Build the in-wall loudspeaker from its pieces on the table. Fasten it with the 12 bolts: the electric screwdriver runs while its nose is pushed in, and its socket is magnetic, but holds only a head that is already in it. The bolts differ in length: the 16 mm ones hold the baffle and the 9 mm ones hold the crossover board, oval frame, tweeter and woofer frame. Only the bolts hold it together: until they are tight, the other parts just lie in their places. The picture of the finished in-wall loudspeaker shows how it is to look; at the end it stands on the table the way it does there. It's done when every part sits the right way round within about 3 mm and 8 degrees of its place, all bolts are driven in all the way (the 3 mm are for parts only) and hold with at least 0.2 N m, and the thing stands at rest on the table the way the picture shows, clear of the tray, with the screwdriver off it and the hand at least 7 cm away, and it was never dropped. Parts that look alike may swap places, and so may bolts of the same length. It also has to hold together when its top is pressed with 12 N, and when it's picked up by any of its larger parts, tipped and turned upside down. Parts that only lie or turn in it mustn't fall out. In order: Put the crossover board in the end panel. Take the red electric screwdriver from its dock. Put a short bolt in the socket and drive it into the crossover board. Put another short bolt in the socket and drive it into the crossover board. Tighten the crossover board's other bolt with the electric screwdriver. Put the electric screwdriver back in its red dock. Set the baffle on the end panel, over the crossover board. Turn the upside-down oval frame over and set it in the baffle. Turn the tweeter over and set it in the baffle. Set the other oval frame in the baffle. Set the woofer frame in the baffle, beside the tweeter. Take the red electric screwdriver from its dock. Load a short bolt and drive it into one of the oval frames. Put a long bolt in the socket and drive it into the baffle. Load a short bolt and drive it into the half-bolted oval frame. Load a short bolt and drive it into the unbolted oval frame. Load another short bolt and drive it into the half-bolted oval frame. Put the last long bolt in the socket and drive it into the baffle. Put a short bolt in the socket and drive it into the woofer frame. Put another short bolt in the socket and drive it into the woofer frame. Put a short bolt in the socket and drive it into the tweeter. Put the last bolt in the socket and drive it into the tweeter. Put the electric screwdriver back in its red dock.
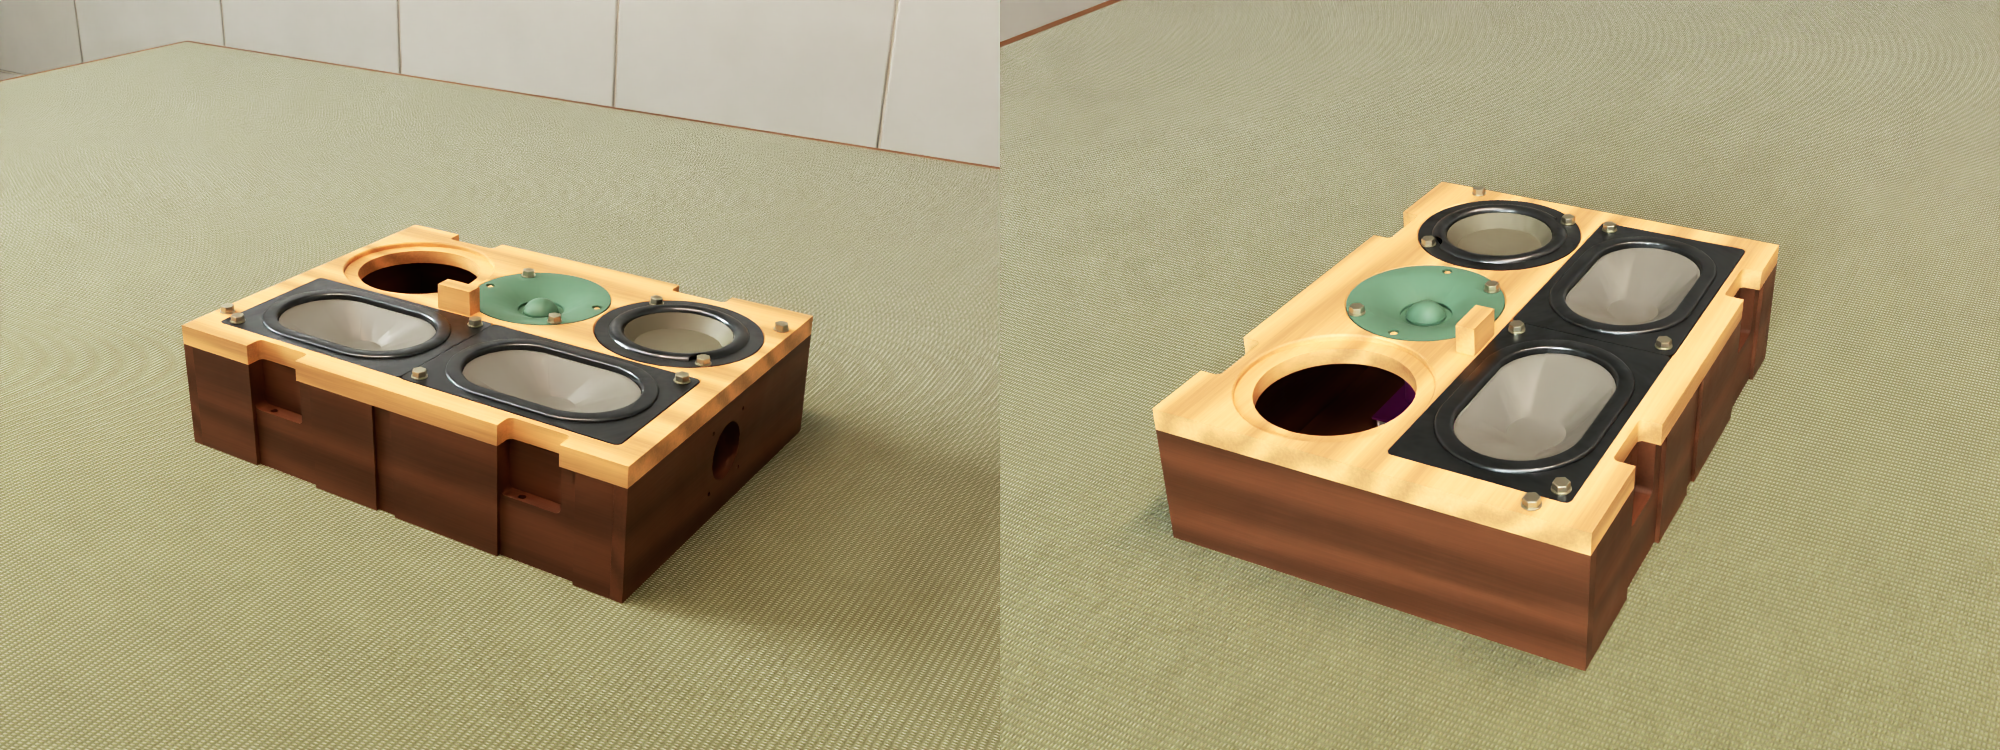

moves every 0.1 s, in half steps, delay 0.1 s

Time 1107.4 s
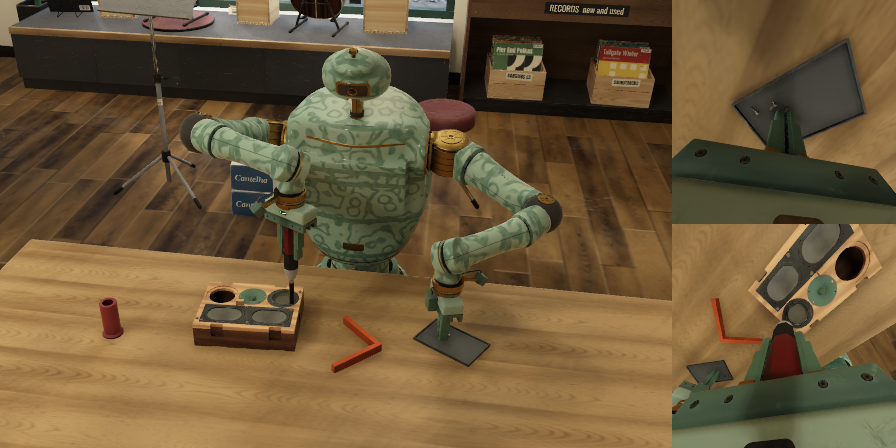C530 R475725600501600501420500560032e422670647 L565771585500600498515498401002e623713628

R501500503 L502500501500500500504
R496500495
R497500496
R505500503
R506500505
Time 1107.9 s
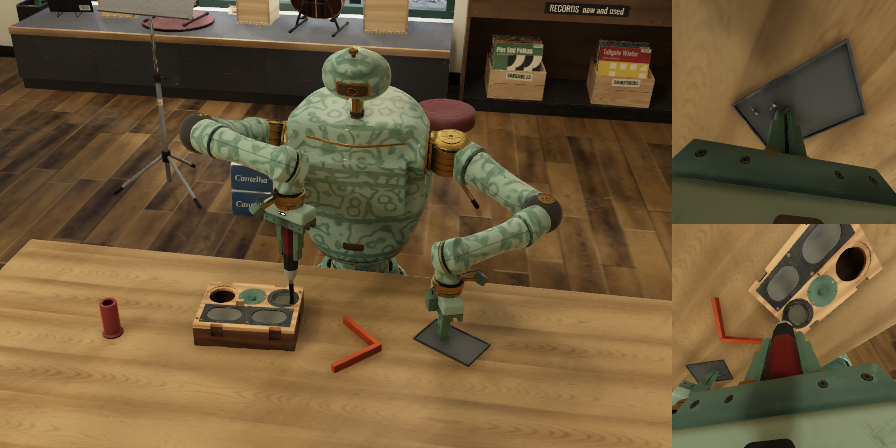C530 R475725599502600502420500560032e422671647 L565771585500600499515499401002e623713628

R501500503
R496504500
R498508499
R500510500
R502512501
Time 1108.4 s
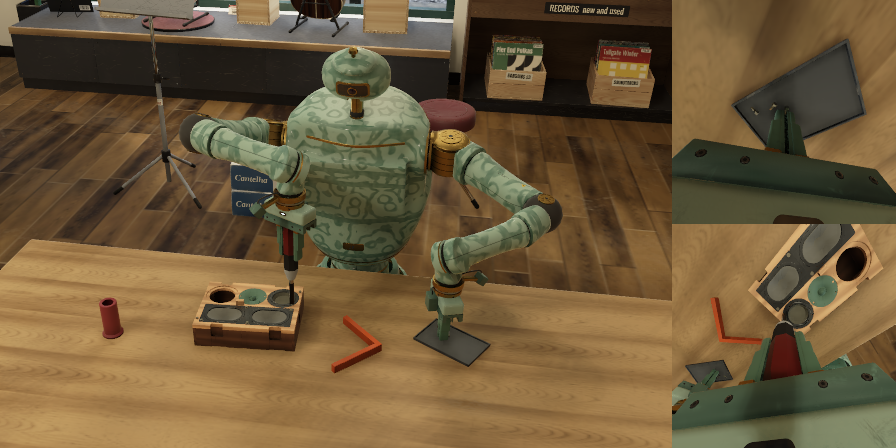C530 R475726600501600501420500560032e422671647 L565771585500600498515498401002e623713628

hold
hold
R500510500
hold
hold
